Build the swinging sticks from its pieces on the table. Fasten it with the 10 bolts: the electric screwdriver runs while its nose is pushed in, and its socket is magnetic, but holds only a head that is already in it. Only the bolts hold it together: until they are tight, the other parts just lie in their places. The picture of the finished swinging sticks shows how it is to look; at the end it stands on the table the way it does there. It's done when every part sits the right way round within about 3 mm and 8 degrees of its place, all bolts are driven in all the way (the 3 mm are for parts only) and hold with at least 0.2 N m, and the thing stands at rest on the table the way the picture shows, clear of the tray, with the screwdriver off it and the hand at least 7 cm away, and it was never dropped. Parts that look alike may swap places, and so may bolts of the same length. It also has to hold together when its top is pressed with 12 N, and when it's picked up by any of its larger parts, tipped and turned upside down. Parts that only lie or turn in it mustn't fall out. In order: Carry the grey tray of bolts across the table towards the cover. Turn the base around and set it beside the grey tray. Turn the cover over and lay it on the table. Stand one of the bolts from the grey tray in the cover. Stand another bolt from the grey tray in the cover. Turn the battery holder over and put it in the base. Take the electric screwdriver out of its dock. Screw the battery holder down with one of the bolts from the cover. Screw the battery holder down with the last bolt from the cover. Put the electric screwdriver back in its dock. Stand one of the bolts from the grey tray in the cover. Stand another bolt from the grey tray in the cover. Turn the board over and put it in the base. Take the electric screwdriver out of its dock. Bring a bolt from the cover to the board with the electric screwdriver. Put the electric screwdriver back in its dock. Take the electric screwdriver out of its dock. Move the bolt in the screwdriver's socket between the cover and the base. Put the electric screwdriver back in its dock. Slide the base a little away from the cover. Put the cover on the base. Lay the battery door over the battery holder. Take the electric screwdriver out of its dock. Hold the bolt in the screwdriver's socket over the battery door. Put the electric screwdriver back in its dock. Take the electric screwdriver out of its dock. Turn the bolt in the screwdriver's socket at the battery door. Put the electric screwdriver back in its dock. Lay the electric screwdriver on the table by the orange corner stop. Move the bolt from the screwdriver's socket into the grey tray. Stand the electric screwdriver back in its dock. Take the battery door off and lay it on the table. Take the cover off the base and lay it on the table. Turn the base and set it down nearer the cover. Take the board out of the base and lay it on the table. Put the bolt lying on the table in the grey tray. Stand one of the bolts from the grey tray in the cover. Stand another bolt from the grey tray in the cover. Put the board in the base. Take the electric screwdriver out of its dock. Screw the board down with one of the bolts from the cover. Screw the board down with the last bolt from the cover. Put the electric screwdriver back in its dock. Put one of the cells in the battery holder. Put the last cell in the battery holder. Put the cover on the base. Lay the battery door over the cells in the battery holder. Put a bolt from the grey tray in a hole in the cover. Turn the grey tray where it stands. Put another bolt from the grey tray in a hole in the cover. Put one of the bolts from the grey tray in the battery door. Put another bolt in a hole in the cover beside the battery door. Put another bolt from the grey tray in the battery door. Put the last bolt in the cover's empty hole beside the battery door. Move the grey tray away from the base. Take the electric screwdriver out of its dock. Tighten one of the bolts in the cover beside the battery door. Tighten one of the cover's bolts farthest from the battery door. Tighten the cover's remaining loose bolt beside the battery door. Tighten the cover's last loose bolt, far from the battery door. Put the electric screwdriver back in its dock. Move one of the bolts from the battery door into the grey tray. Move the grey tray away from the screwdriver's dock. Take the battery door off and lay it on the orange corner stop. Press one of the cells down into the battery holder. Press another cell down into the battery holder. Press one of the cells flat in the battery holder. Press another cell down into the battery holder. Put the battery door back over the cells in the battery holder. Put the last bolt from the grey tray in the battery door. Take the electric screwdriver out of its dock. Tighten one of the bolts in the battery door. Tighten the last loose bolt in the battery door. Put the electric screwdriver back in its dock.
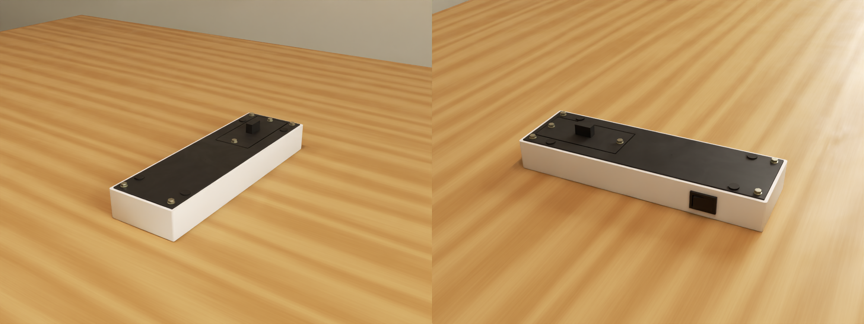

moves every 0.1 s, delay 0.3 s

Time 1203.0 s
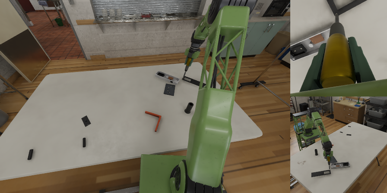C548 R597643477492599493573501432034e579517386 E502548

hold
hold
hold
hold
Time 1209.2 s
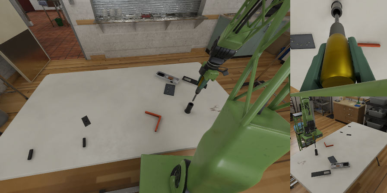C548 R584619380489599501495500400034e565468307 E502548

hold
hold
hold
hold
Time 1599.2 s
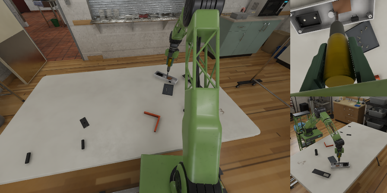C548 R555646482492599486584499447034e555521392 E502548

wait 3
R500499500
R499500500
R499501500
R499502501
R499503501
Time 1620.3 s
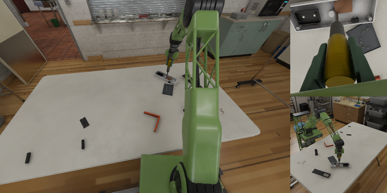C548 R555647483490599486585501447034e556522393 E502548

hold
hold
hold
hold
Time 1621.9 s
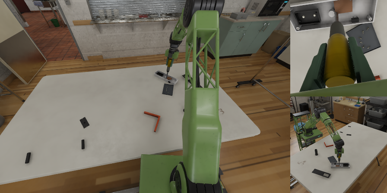C548 R555647483490599486585501447034e556522393 E502548

hold
hold
hold
hold
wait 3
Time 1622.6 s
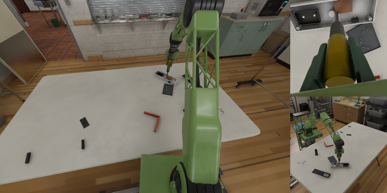C548 R555647483490599486585501447034e556522393 E502548

hold
hold
hold
hold
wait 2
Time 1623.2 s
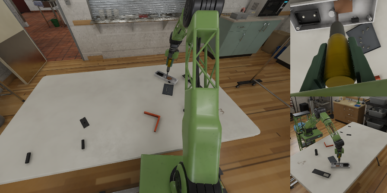C548 R555647483490599486585501447034e556522393 E502548

hold
hold
hold
hold
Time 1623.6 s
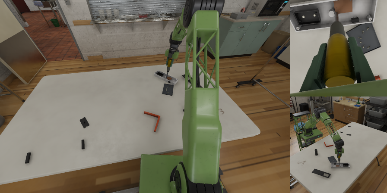C548 R555647483490599486585501447034e556522393 E502548

hold
hold
hold
hold
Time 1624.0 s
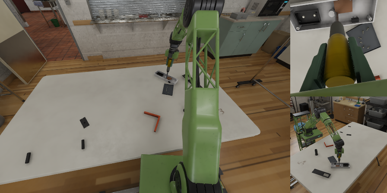C548 R555647483490599486585501447034e556522393 E502548

hold
hold
hold
hold
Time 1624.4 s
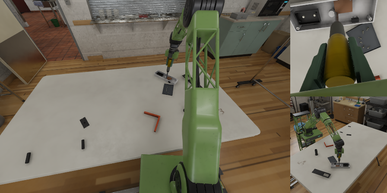C548 R555647483490599486585501447034e556522393 E502548

hold
hold
hold
hold
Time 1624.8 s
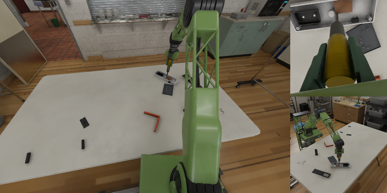C548 R555647483490599486585501447034e556522393 E502548

hold
hold
hold
hold
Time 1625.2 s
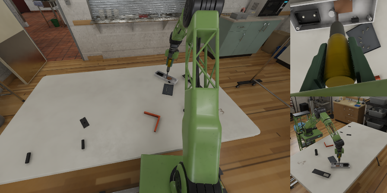C548 R555647483490599486585501447034e556522393 E502548

hold
hold
hold
hold
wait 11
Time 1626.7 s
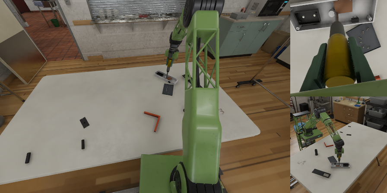C548 R555647483490599486585501447034e556522393 E502548

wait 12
R501507499501500500500
R502507498
R502507499501500501500
R502507499501500501500
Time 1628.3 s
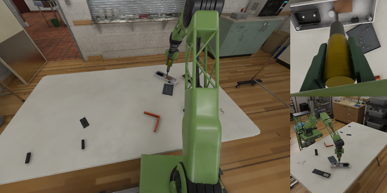C548 R555647483490599486585501447034e556522393 E502548

R502507498502500501500
R502507498502500501500
hold
hold
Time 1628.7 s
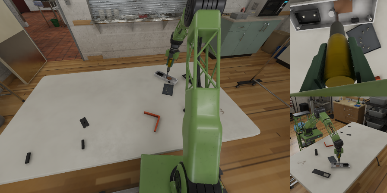C548 R556647482488599488585503447034e557521393 E502548

R500507500
hold
hold
hold
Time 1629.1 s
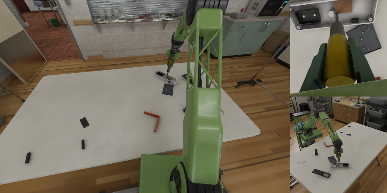C548 R556647482487599489585505447034e558520392 E502548

hold
hold
hold
hold
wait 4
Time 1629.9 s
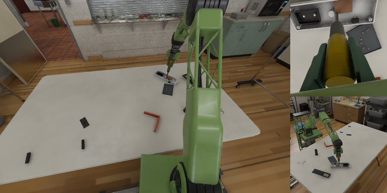C548 R556647482487598489585506447034e558520392 E502548

hold
hold
hold
hold
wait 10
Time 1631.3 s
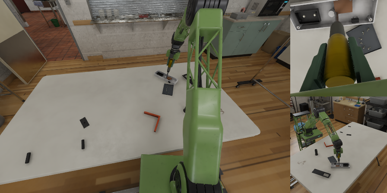C548 R556647482487599489585506447034e558520392 E502548

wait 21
R501507499501500501500
R502508499
R502508499502500501500
R502508499502500501500
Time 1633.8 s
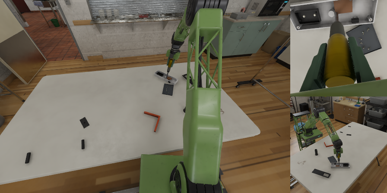C548 R557647482486598489585506447034e558520392 E502548

R502508499502500501500
R502507500
R501507500501501500500
hold
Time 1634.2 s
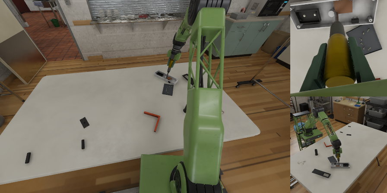C548 R557648481483598491584510447034e560519391 E502548

R500507501501500499500
hold
hold
hold
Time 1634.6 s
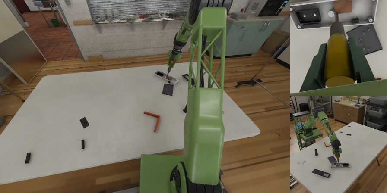C548 R558648481482598492584511447034e560519390 E502548

hold
hold
hold
hold
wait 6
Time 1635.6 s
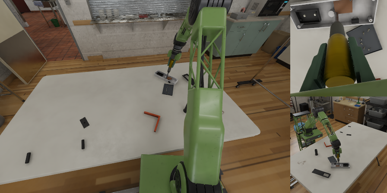C548 R558648481482598492584511447034e560519390 E502548

hold
hold
hold
hold
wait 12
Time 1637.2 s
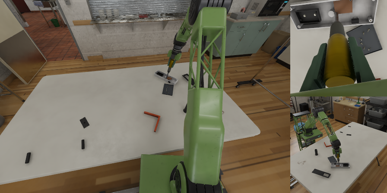C548 R558648481482598492584511447034e560519390 E502548

hold
hold
hold
hold
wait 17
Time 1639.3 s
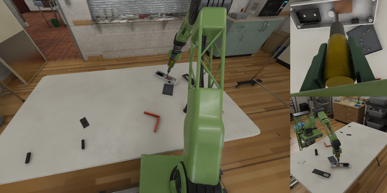C548 R558648481482598492584511447034e560519390 E502548

hold
hold
hold
hold
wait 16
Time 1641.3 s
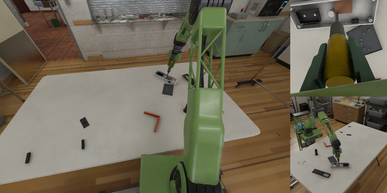C548 R558648481482598492584511447034e560519390 E502548

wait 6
R501507500502500500500
R502507498502500501500
R502507498503500502500
R502507498503500502500
R502507498503501501500
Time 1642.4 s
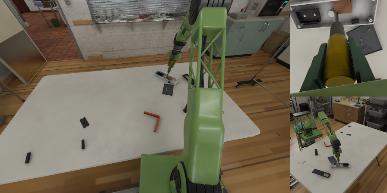C548 R558648480482598493584511447034e561519390 E502548

R502507499502500502500
R501507500502500501500
hold
hold
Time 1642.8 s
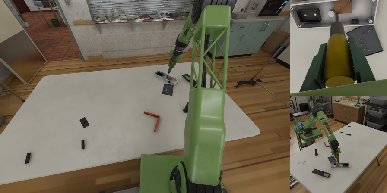C548 R559648479478598496583516447034e563517388 E502548

R499506501
hold
hold
hold
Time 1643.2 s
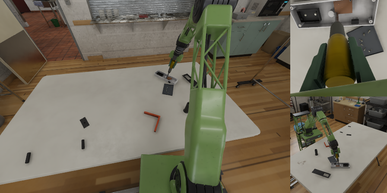C548 R560648479478597497583518448034e563517388 E502548

hold
hold
hold
hold
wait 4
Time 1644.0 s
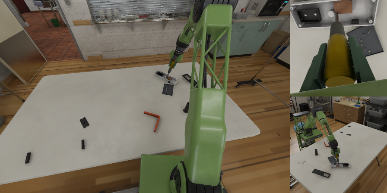C548 R560648479477597497583518448034e563517388 E502548

hold
hold
hold
hold
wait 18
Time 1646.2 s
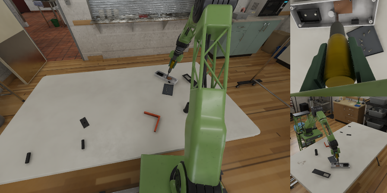C548 R560648479477597497583518448034e563517388 E502548

hold
hold
hold
hold
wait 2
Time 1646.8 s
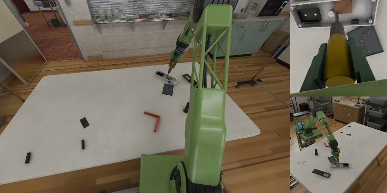C548 R560648479477597497583518448034e563517388 E502548

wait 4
R500506500501500501500
R502506499502500502500
R502507499503500503500
R502506499503500502500
R501506499503500502500
R501506499503500502500
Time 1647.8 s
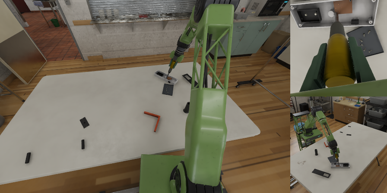C548 R560648478475597499583521448034e564516387 E502548

R500506500
hold
R498505501501501500500
hold
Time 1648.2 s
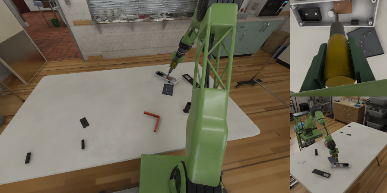C548 R562649477472596501582525449034e566515386 E502548

hold
hold
hold
hold
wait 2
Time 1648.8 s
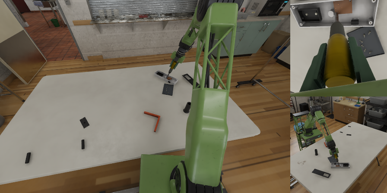C548 R562649477472596502582525448034e566515386 E502548

hold
hold
hold
hold
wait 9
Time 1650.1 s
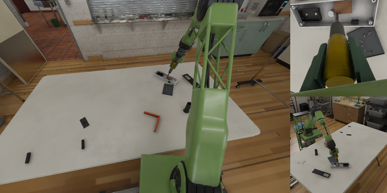C548 R562649477472596502582525448034e566515386 E502548

hold
hold
hold
hold
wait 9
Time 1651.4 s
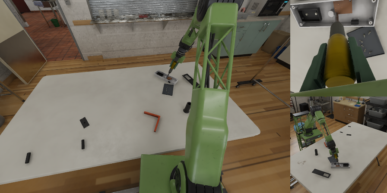C548 R562649477472596502582525448034e566515386 E502548

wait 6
R499505501
hold
hold
hold
hold
hold
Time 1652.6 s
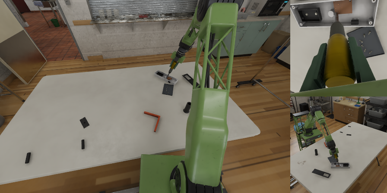C548 R562649477472596502582525449034e567515386 E502548

hold
hold
hold
hold
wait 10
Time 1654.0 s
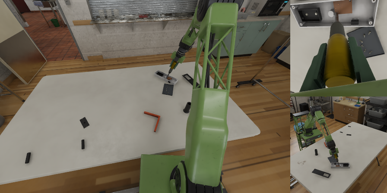C548 R562649477472596502582525449034e567515386 E502548

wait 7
R499505501501500500500
hold
hold
hold
hold
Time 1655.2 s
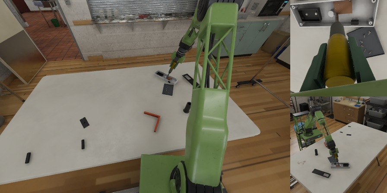C548 R562649477472596502582525449034e567515386 E502548

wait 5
R498505502500500499500
R497503504499500498500
R496502504498500497500
R496501504498501497500
R496500503499501497500
